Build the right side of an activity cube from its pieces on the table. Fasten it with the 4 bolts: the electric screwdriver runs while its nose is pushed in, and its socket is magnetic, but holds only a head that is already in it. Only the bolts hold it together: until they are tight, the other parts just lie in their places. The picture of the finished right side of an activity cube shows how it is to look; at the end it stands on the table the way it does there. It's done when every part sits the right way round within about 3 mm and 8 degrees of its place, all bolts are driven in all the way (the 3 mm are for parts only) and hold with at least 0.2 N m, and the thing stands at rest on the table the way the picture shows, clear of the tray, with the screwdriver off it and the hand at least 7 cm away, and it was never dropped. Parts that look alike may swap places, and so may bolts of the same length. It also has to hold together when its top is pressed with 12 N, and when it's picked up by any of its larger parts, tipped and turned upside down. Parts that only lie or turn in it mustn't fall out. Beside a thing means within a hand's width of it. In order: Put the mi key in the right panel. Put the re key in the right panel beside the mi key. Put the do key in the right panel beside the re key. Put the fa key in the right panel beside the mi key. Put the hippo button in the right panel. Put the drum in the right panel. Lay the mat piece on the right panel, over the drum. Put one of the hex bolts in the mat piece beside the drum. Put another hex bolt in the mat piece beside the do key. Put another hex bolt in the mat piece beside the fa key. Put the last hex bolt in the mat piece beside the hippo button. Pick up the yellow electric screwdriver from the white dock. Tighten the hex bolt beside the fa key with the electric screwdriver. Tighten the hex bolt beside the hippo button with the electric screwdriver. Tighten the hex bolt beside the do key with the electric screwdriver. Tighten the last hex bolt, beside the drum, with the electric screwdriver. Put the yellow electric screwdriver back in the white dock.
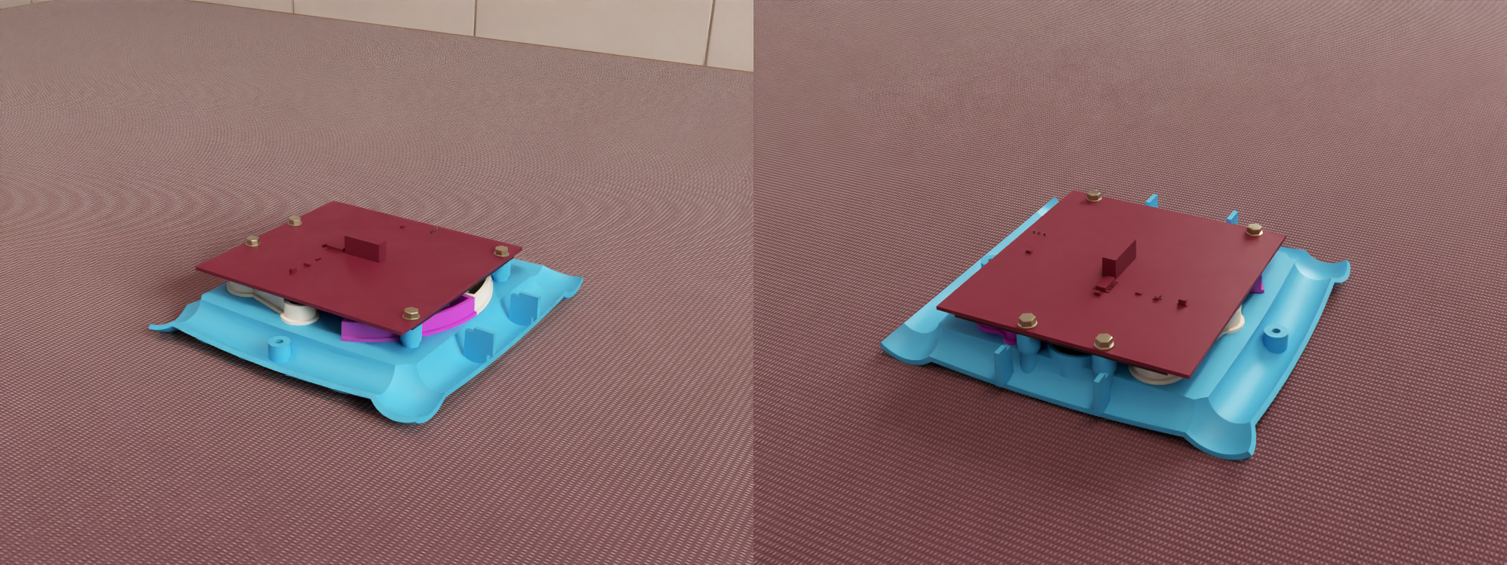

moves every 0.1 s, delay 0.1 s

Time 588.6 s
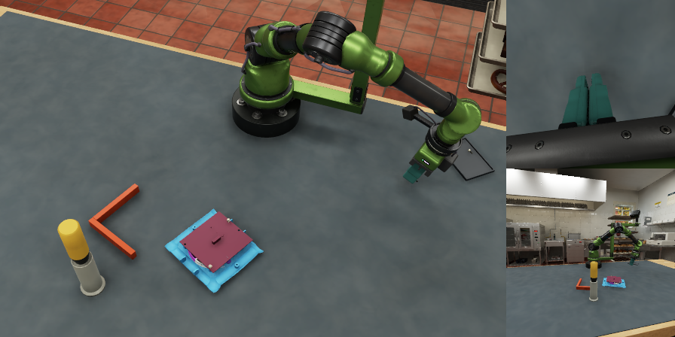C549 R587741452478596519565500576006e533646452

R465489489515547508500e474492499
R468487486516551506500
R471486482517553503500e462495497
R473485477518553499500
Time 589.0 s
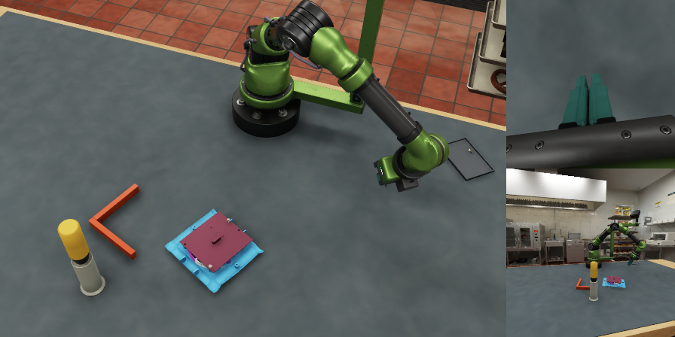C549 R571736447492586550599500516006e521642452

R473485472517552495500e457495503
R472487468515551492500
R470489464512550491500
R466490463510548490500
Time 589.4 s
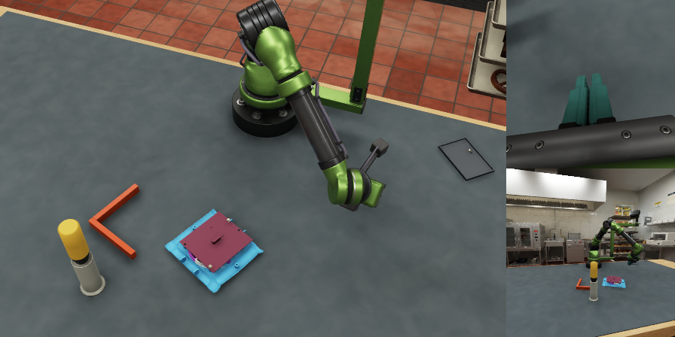C549 R559730436541571558581500442006e503640453

R461491462507546488500
R456493462504544488500
R451495464502542489500
R447497468501539489500
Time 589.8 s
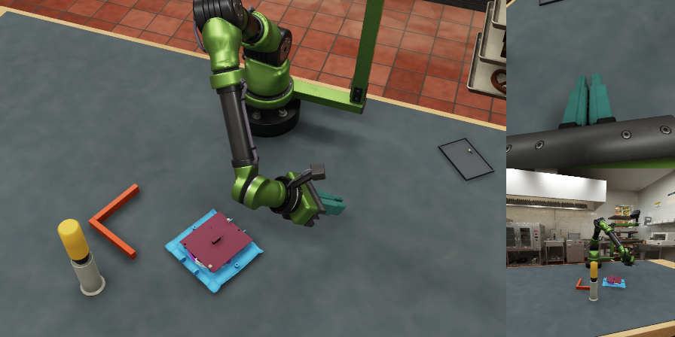C549 R542726420581555521525500403006e485638460

R444498472500537489500
R442500476498535491500
R441501481497534492500e470504524
R441502487497531493500
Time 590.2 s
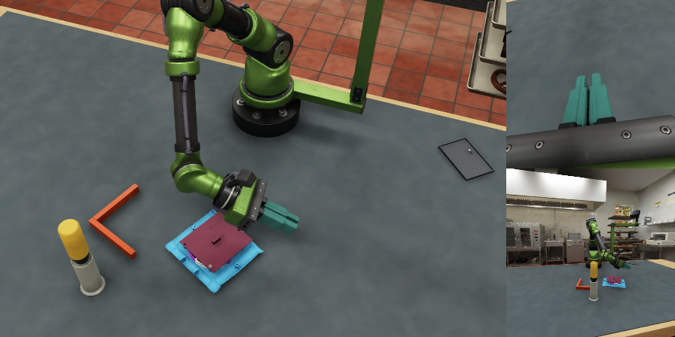C549 R519725407587542473470500405006e471639469

R442502491496528494500
R445503495496526495500e477506523
R449503499496524496500
R453504502497522497500
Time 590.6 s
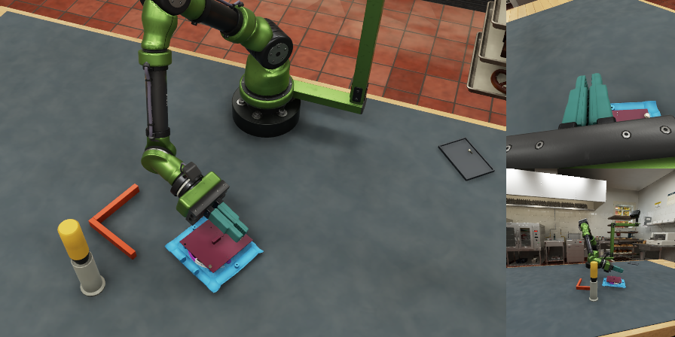C549 R494726403570532436433500426006e460641479

R458504505497519498500e485506519
R463503506497516498500
R470503506498513498500
R476503505498510499500
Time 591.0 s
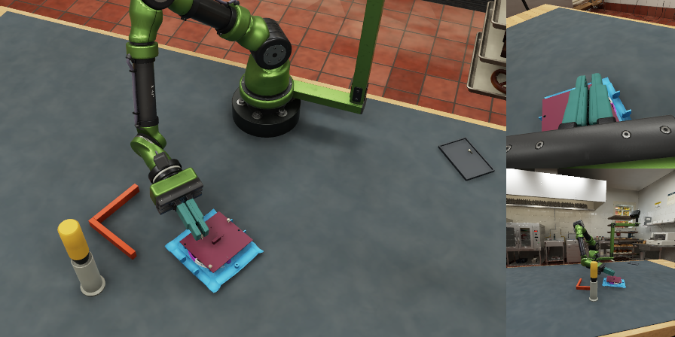C549 R475728405550526417414500448006e453644488

R484501504498507500500
R491500502499504500500
hold
hold
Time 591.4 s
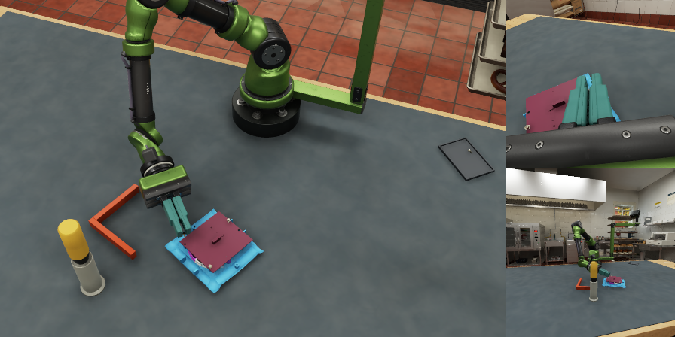C549 R468728406540523412409500458006e451645490

hold
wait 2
R500502500
R500505500
R500509501e498505494
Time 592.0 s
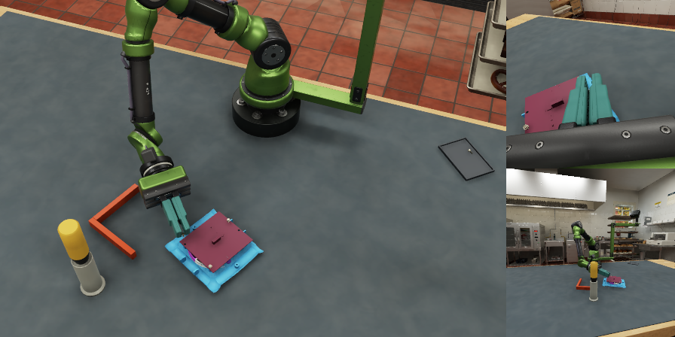C549 R467729406540523411409500459006e451645490

R500510501
R499510500
R499508500
R499505500
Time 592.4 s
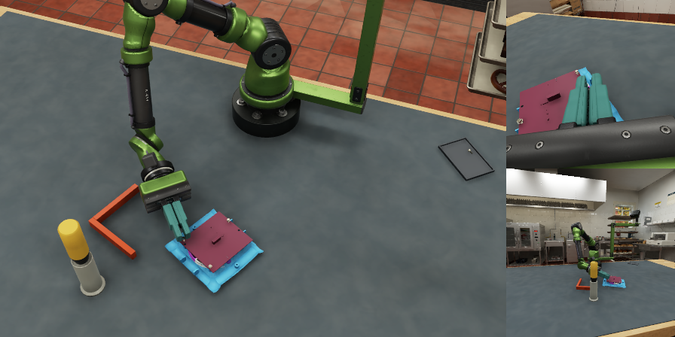C549 R467733407540523411409500459006e450648488

R500502500
R500501500
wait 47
R501501500
hold
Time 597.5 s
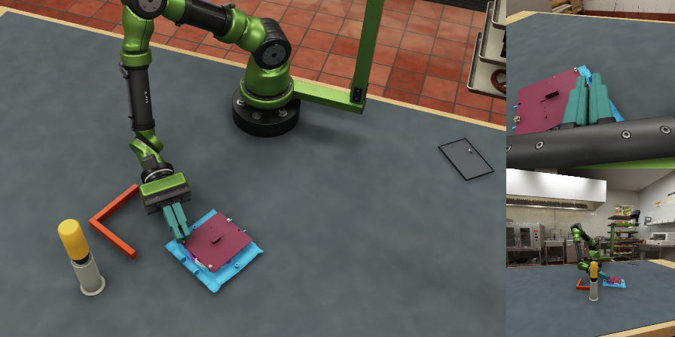C549 R467734407540523411409500459006e449649488

R502502499
R501503499
R501502500
R500501501
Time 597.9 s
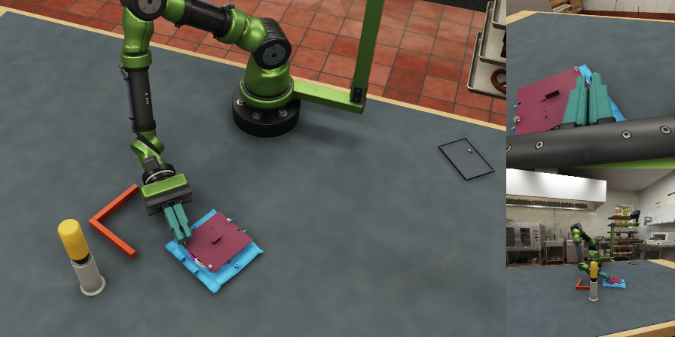C549 R468735406540523412409500459006e449650488

hold
hold
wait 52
R500501500
R501502500
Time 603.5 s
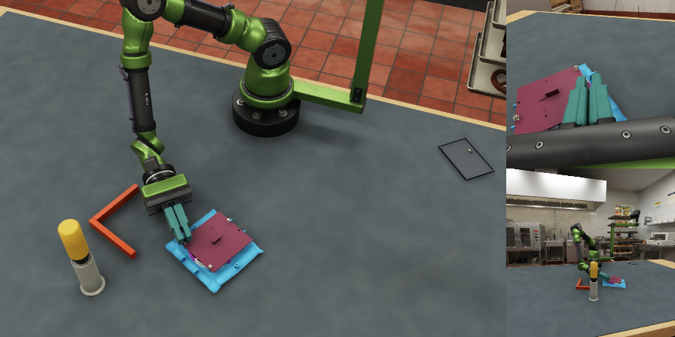C549 R468735407540523411409500459006e448650488

R500502500
R500502500
R500502500
R500503499
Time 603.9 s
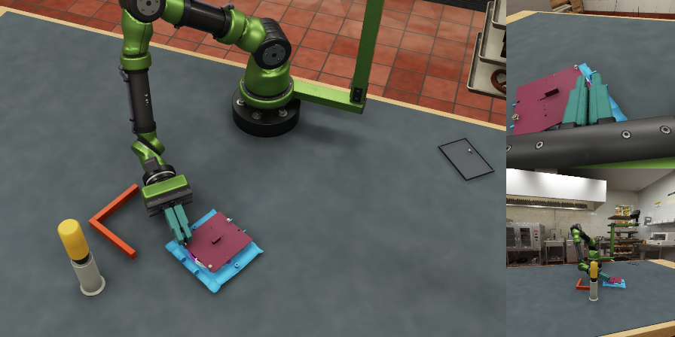C549 R468736406540523411409500458006e448651488

R500500500
hold
hold
hold
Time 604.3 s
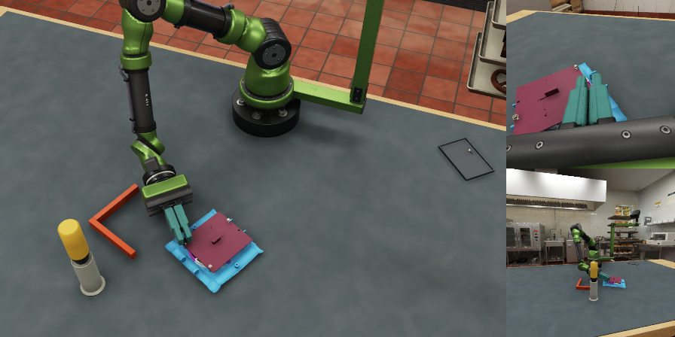C549 R468736406540523411409500459006e448650488

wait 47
R500500499
R500499499
hold
R499500501
hold
